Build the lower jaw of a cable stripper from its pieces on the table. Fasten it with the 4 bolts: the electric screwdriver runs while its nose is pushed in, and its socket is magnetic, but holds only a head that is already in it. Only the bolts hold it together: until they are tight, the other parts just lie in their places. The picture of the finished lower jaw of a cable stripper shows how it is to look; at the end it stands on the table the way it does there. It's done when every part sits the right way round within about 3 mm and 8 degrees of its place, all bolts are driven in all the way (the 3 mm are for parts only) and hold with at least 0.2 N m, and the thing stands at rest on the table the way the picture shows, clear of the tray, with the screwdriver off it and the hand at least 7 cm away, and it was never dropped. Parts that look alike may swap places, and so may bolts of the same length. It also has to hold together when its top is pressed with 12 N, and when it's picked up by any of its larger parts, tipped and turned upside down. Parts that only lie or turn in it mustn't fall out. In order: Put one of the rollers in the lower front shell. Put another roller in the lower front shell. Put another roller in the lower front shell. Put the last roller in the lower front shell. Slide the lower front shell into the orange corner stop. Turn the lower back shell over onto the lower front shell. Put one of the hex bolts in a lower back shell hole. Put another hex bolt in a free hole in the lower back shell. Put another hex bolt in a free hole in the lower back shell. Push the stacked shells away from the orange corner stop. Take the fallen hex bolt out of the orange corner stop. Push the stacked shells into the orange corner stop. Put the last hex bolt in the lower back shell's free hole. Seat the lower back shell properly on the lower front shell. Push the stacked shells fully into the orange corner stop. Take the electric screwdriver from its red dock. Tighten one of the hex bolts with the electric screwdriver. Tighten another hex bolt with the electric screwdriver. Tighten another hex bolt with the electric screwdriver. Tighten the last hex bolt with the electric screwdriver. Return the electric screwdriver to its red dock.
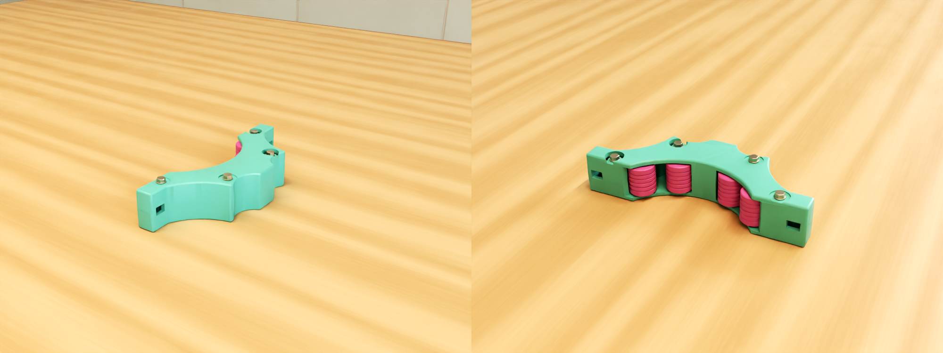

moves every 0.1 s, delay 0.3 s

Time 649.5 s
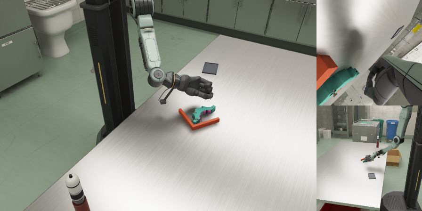C538 R553678487579511439557526578000t523549628i525564630m508552587r487549577e477601561

hold
hold
R500500500
hold
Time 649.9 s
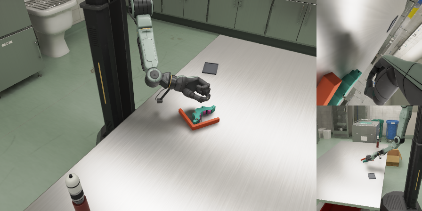C538 R550679485574518435563515576000t523549628i525564630m508552587r487549577e476602561

R497500498504502499500
R493501496510506498500
R492502495513508498500
R492503495512507498500
R493505496508505498500
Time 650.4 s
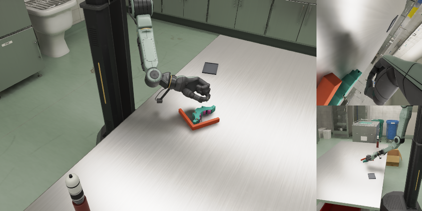C538 R549679485572520434565511575000t523549628i525564630m508552587r487549577e476602562

R496507497505503499500
R499506499502502500500
R500504500501501500500
R500503501
